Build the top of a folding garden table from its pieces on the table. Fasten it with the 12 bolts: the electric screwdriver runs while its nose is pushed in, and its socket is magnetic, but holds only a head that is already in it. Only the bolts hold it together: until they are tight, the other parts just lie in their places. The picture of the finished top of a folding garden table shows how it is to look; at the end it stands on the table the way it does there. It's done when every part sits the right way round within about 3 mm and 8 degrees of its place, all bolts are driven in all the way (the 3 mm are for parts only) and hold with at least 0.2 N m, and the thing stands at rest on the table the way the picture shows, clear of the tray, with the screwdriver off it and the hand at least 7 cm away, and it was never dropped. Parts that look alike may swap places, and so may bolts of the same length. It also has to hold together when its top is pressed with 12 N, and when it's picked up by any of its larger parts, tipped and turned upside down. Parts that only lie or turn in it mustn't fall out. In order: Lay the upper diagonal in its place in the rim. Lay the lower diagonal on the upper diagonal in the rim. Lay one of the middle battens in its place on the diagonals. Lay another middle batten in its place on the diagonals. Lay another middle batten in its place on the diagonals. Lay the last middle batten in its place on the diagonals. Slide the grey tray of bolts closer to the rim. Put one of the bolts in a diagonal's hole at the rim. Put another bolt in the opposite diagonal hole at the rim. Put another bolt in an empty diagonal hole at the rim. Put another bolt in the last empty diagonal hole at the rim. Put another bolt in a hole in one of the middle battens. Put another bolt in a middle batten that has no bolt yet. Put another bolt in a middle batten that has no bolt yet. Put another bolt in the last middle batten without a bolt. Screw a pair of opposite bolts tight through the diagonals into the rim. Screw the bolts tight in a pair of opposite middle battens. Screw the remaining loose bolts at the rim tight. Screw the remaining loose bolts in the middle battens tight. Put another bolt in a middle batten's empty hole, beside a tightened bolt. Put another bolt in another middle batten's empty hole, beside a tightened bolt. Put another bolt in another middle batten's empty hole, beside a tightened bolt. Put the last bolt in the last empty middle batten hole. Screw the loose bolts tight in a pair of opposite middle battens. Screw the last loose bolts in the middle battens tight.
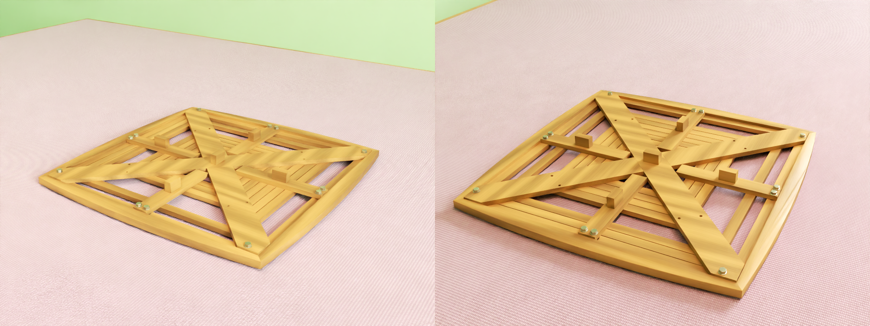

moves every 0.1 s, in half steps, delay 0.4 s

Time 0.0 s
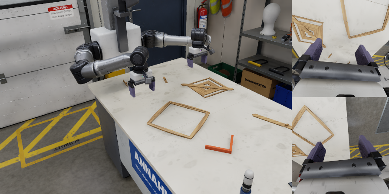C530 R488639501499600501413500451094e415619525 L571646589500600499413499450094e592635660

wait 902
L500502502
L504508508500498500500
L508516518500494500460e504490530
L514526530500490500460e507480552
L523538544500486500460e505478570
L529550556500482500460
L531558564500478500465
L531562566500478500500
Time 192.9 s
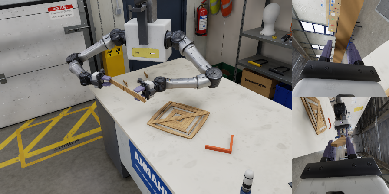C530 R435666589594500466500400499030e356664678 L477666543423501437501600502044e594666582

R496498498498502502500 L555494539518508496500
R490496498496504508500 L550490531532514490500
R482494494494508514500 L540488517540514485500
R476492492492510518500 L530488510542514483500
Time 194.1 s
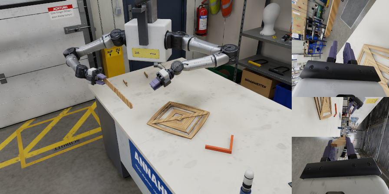C530 R425663588586521453527404507030e351653683 L500661556419546465524582551020e617633590

R452484493491512540500 L536482513550504469500
R444482493491514546500 L542480515555504463500
R442482493493514548500 L542474515555502461500
R440484497495516546500 L538476513547500463500
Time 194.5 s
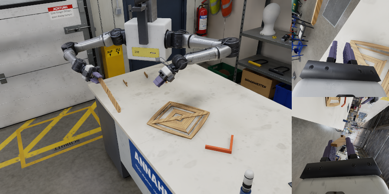C530 R418661586575535444548413510030e349643686 L506658557426566485537559571020e618623591

R438486501495522544500 L528482510534500472500
R436490507497528540500 L516492506520500482500
R434492511497534536500 L508498502
R432490513497536536500 L502500502502500496500
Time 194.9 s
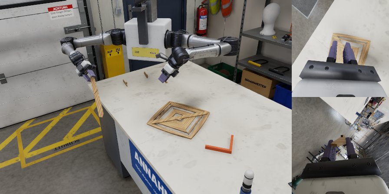C530 R406657585553554435576435508030e347633689 L515654560446583516549516586020e616620589

R432490515497538536500
R430492515496538534500
R430490517496538534500
R434490519498538534500
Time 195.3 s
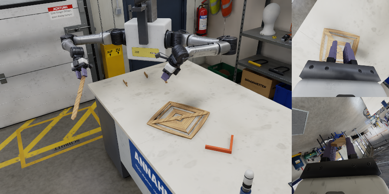C530 R391654587519564425591460490030e347629694 L519652561456586526550500587020e613618587

R442490517498534532500e500494498
R454492513498526526500
R468496508498518516500
R482500504500510508500
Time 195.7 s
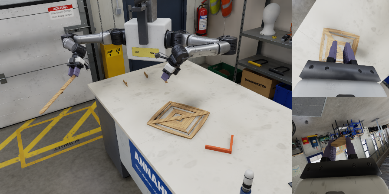C530 R375652592475562425591487460030e347629698 L519652562457586526550499586020e613618586

R494500502500504504500
hold
L500500498
hold
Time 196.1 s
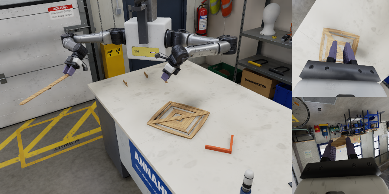C530 R367651594457556429585498447030e347628698 L519652561457586526550499586020e613617586

hold
hold
hold
hold
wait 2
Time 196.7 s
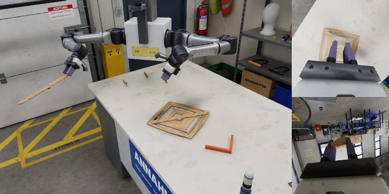C530 R367651594456556430584499446030e347628697 L519652561457586526550499587020e613617586

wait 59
B500500502
B500500505
B500500510
B500500515
B500500521
B500500525
B500500530
B500500534
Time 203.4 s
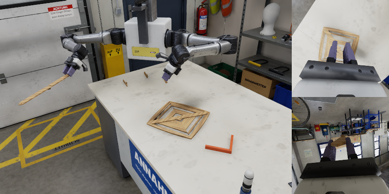C530 R368651592457556429585499448030e346628695 L520652562456586525549499587020e614617588

B500500539
B500500544
B500500547
B500500551
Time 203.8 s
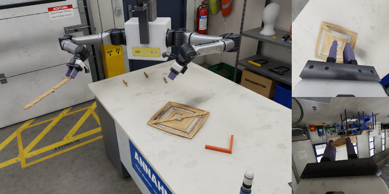C530 R376651582463556426589499454030e346628683 L530652564454586522542499591020e621617597

B500500555
B500500559
B500500563
R500500500 B500500566
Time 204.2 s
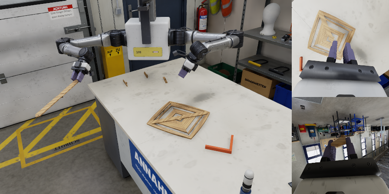C530 R391651567473556422594499466030e348628663 L546652569452586516530499595020e632617614

B500500569
B500500572
B500500574
B500500576
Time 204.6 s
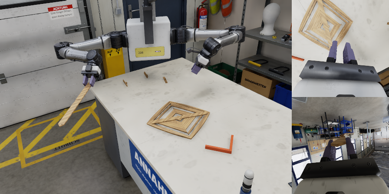C530 R414651549487556418599499484030e354628637 L566652579450586507512499599020e643617639

B500500579
B500500581
B500500582
B500500584
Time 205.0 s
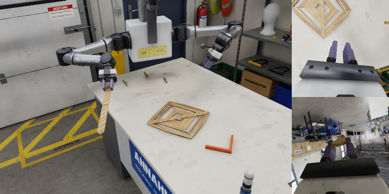C530 R446651534505556417600499506030e369628606 L588652596450586496490499600020e649617671

B500500584
B500500585
B500500586
B500500585
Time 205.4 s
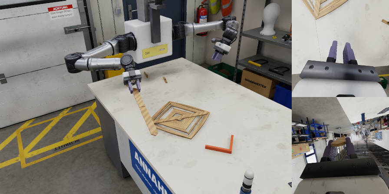C530 R485651525525556421595499530030e392628577 L607652621452586483466499594020e648617709

B500500585
B500500585
B500500584
B500500582
